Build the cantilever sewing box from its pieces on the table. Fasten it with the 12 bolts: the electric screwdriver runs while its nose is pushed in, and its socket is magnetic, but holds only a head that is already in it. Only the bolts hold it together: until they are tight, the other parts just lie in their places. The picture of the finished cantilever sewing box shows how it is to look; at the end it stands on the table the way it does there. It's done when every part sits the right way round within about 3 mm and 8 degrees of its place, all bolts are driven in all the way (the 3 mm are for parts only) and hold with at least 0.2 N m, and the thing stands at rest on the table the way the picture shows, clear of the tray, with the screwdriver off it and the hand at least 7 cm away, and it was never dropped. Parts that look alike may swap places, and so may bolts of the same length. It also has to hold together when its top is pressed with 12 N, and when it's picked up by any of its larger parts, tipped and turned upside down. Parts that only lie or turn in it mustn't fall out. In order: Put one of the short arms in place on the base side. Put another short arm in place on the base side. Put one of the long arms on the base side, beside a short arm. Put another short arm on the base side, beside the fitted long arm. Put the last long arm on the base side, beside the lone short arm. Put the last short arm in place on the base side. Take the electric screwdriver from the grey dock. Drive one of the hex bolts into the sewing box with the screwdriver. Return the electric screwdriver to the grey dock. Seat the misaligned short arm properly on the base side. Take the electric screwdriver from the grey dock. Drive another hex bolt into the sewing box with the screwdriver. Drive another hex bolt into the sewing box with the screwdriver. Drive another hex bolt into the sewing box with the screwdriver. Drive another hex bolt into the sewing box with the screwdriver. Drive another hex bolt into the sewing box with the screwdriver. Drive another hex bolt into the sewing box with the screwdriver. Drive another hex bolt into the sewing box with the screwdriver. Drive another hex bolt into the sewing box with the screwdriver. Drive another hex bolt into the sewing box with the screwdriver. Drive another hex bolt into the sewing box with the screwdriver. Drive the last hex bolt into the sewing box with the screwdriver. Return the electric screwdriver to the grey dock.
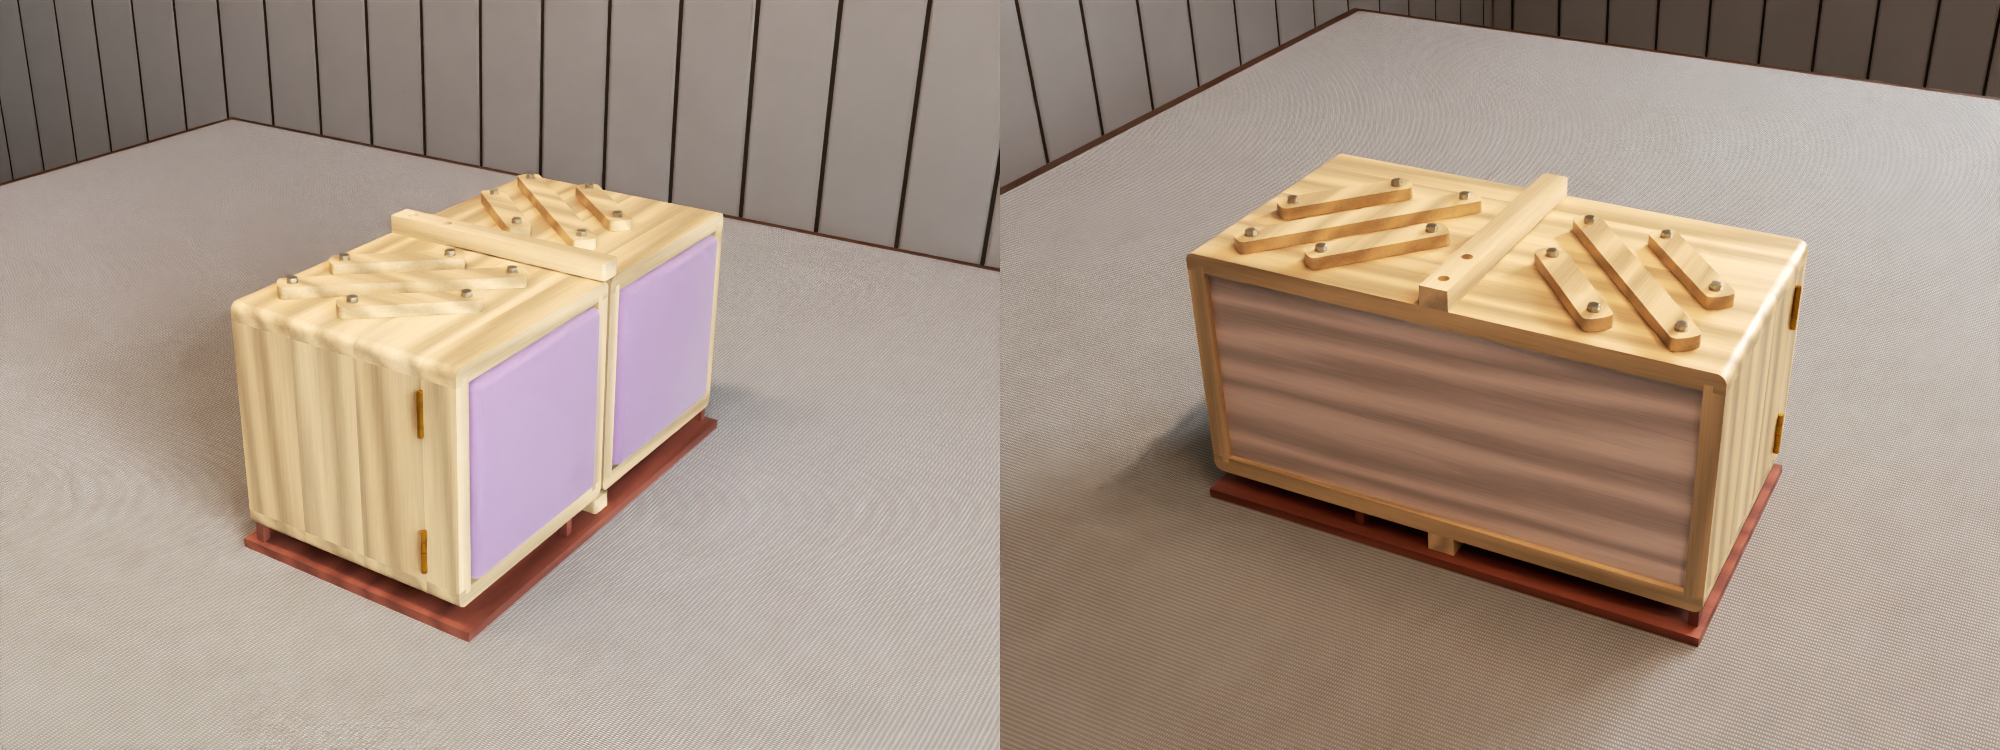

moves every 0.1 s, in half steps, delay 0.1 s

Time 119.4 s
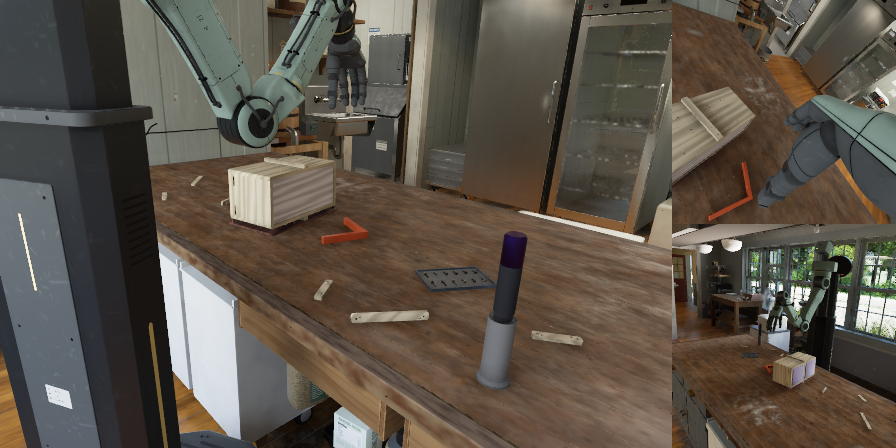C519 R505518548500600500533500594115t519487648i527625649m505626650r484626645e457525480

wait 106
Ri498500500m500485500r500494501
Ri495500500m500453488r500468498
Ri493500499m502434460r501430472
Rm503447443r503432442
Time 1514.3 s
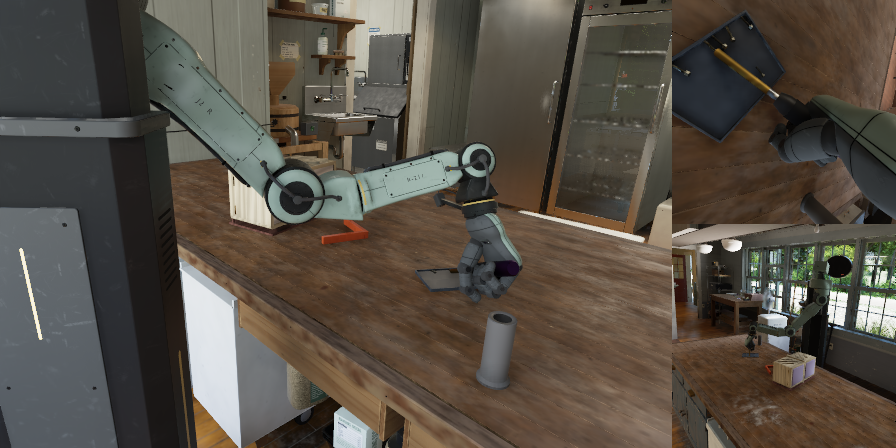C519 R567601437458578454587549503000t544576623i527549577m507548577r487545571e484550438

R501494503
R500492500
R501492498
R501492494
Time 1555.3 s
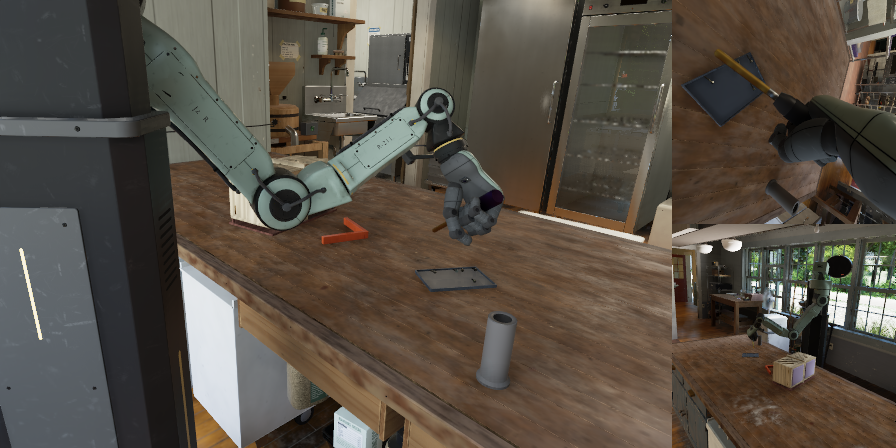C519 R564576443477577440592537512000t544576623i527550577m507548577r486545571e477555444

R518544433510532511500
R516544437510532511500
R514546440511530509500
R513546449509524508500
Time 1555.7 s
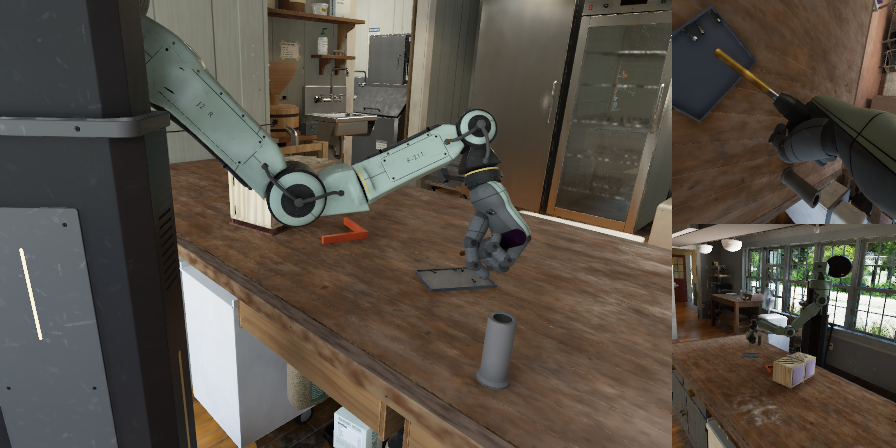C519 R566585430458577452589545494000t544576623i527550577m507549577r487545571e485551437

R510546461507518504500r499502498
R504540482504510500500
R502528497m500505496
R500512500
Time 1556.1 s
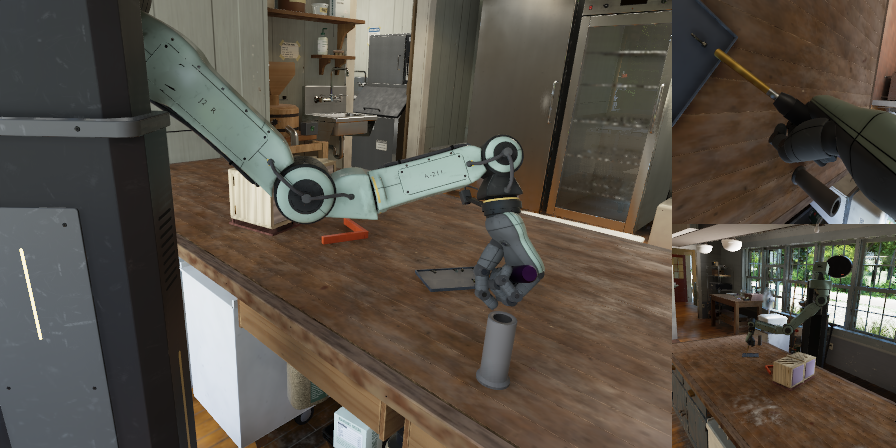C519 R568596422447576463585551483000t544576623i527550577m507549577r487545571e489548432

Rr500501497
R500498500
R502498501502500497500
hold
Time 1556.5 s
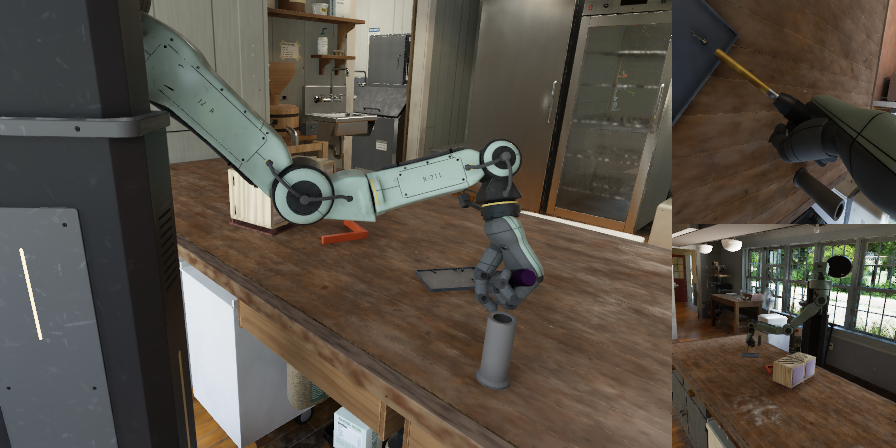C519 R568597422448577462585550484000t544576623i527550577m507548577r487545570e488548432

hold
Rr500502498
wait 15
Ri500507493
Rr499501498
hold
hold
hold
hold
Rr500502499
hold
hold
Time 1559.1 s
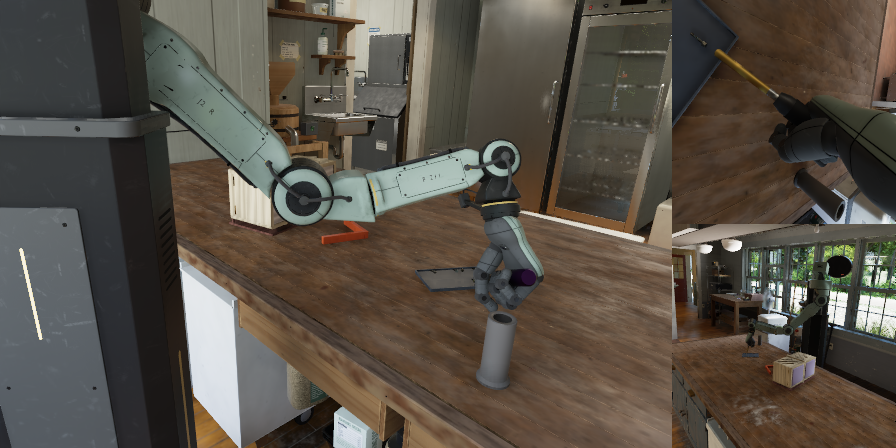C519 R568598422448577463585549484000t544576623i527550577m507549577r486545571e488548432

Ri501507492m500504495
Rr501501498
hold
hold
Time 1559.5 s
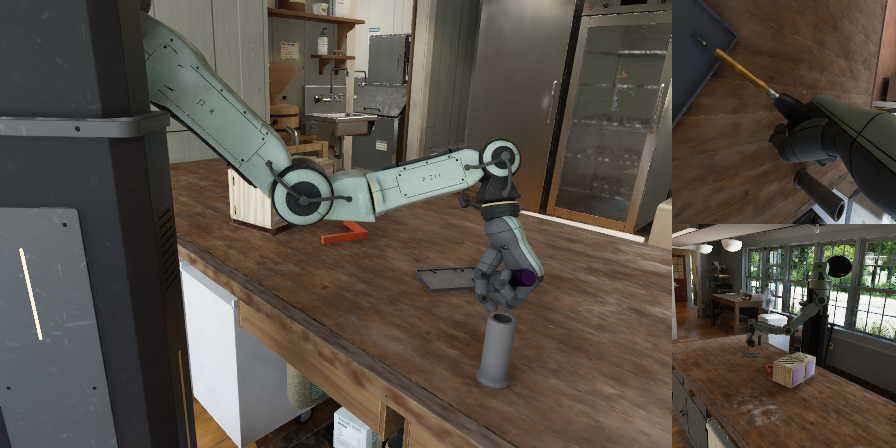C519 R568598422448577463585549484000t544576623i527550577m507548577r487545571e488548432

Ri501507493
Rm500505496
hold
R499498502
R498500503r499501498
R497502505501502498500
R494506510501504498500
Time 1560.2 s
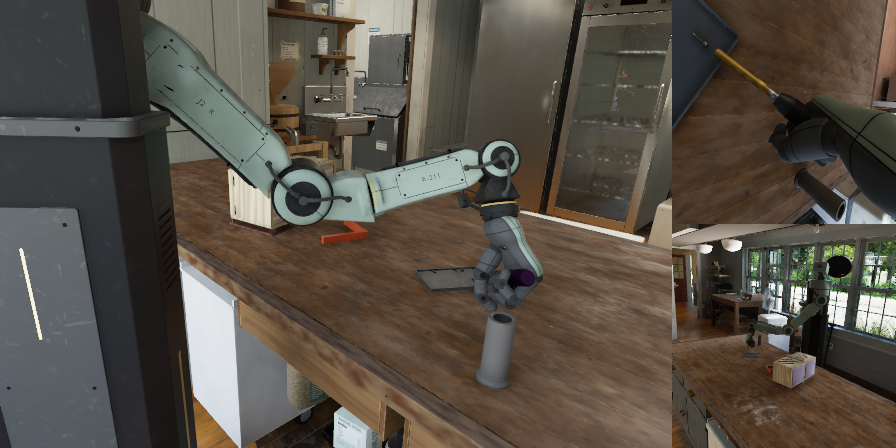C519 R568598422448577463585549484000t544576623i527550577m507548577r487545571e488548432

R494508513501504498500
R496506514500504500500
R497502512
R498500511
